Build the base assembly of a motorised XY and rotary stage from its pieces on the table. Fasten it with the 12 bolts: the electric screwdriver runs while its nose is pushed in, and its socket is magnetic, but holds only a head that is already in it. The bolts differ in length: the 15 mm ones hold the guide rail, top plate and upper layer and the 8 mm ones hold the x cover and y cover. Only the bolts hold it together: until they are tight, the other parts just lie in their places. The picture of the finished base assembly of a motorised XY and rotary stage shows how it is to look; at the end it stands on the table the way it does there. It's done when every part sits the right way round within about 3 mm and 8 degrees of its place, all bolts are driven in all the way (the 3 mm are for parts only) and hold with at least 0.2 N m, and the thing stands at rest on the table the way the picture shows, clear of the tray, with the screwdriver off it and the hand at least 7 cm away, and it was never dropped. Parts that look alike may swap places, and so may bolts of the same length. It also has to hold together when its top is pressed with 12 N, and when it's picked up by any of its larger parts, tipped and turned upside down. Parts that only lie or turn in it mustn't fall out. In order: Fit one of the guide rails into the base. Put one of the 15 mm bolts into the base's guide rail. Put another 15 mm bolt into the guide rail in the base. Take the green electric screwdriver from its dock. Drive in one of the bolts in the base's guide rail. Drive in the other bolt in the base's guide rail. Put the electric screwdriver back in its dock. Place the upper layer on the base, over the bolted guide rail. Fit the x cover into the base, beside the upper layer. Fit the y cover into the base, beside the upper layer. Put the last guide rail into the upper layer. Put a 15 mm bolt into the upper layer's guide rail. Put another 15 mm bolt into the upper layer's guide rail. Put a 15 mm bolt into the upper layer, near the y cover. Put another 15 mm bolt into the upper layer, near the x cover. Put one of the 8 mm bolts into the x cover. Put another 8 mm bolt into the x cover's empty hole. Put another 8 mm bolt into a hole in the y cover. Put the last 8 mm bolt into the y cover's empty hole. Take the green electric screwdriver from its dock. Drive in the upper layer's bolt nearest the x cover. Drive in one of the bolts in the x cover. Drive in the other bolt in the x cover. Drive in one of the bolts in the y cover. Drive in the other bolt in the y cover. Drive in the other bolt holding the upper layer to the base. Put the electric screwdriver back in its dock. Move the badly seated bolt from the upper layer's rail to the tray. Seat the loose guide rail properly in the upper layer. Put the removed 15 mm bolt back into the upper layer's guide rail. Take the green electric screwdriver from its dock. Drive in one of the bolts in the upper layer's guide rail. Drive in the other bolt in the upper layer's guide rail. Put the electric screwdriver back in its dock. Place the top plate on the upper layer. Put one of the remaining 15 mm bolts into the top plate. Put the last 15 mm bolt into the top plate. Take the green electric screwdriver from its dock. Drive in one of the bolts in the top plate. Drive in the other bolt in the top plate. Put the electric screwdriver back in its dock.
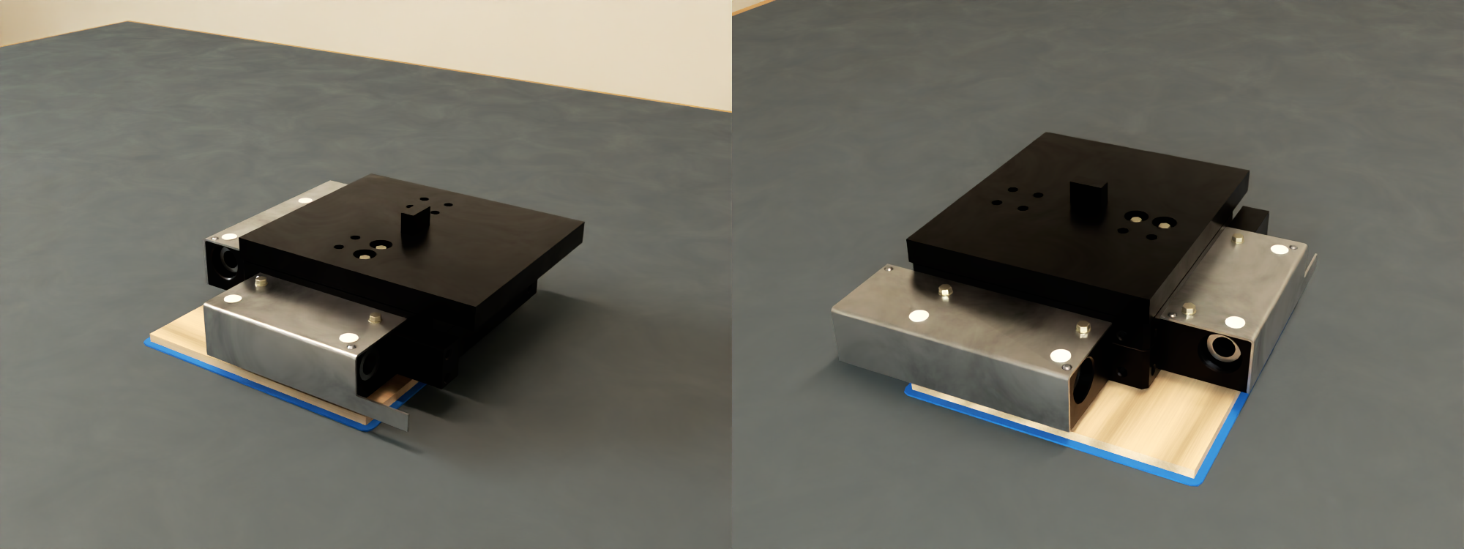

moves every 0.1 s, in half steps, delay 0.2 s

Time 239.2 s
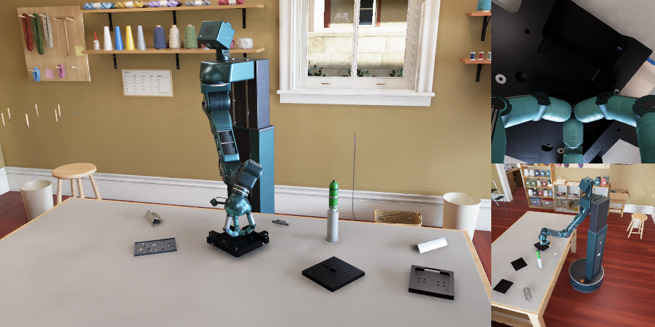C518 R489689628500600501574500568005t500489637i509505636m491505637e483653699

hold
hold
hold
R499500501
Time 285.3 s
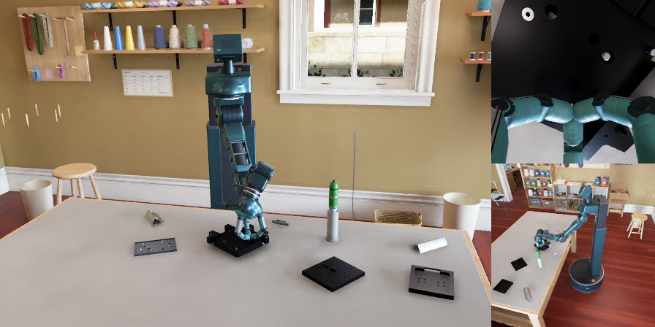C518 R499688618500600500574500568000t500491637i507504637m493504637e497660686

Ri498498498
R500502500i498498498m501498498
R500506500i498498498
Ri498498498
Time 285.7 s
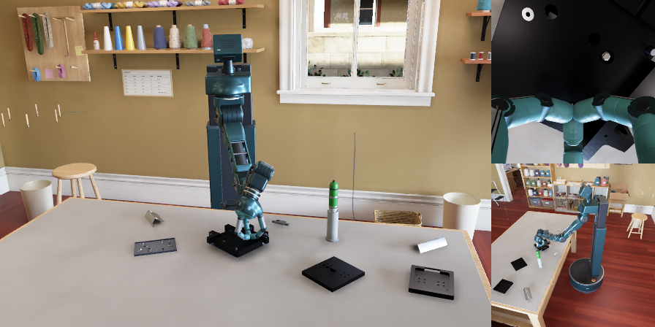C518 R499688618500600500574500568000t500491637i507504637m493504637e497660686

Ri498498499m502498499
Ri498498499m502498499
Ri498498499m502498499
Ri498498499m502498499
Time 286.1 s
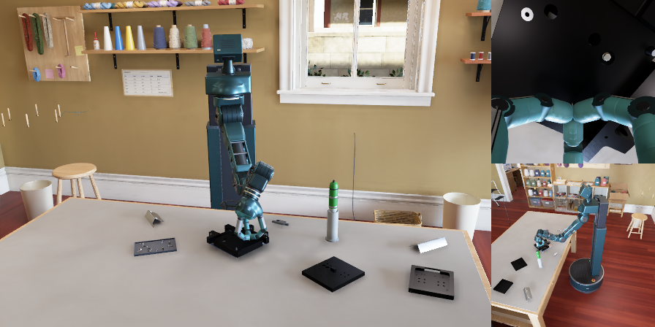C518 R499688618500600500574500568000t500491636i507504637m493504637e497660687

Ri498498499m502498499
R500506500i498498499m502498499
Rm502498499
Rm502498499
Rm501498499
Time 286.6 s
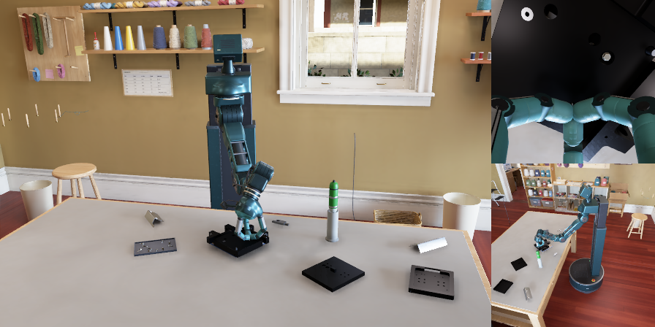C518 R499688618500600500574500568000t500491636i507504637m493504637e497660687

hold
Ri498498498
Ri498498498
Ri498498499
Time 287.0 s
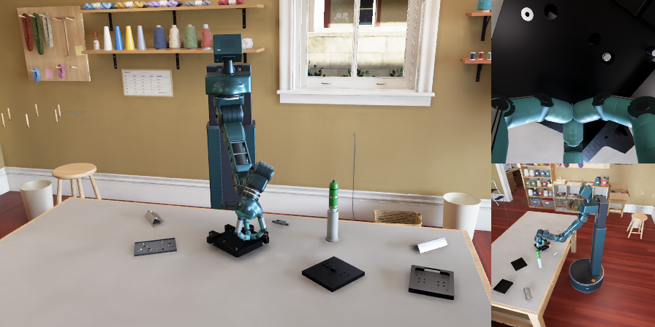C518 R499688618500600500574500568000t500491636i507504637m493504637e497660687

R500504500i498498499
R500498500i498498499
R500490500i498498499
R500484500m502498499
R500484500m502498499
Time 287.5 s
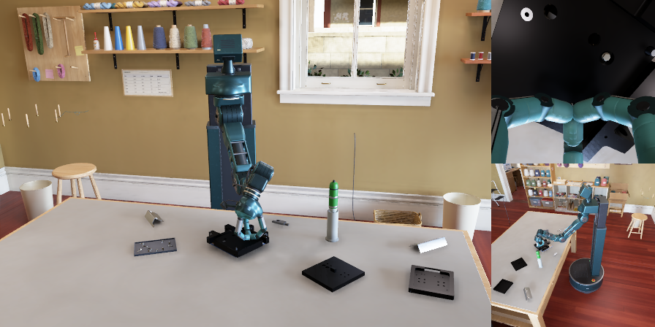C518 R499688618500600500574500568000t500491636i507504637m493504637e497660687

R500490500m502498499
Ri498498498
Ri498498498
Ri498498498
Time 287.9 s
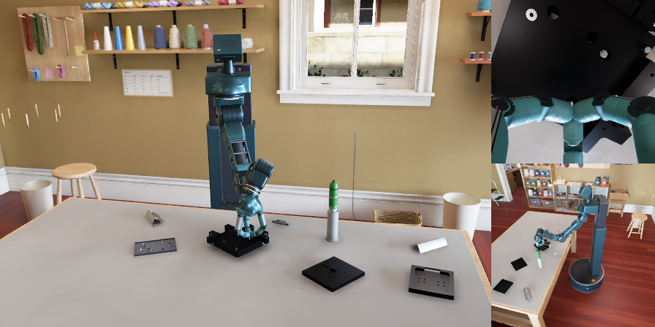C518 R499685618500600500574500568000t500491637i507504638m493504637e497659686

Ri498498498
Ri498498498
Ri498498498
Ri498498498
Ri498498498
Ri498498498
Ri498498498
